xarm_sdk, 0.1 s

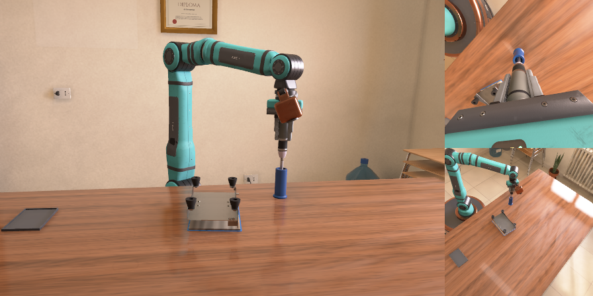R 591 72 209, 0 -1 -100, 79 61 0, 30. Base. Camera 1427 -802 418, -78 58 -21, 59 80 2
arm.set_servo_cartesian([590.6, 71.5, 209.1, -179.9, 0.4, 127.9])
arm.set_gripper_position(235)
base.move(0.0, 0.0, 0.0)

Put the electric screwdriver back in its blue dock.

arm.set_servo_cartesian([589.4, 71.9, 178.3, -179.9, 0.4, 127.8])
arm.set_gripper_position(156)
base.move(0.0, 0.2, 0.0)
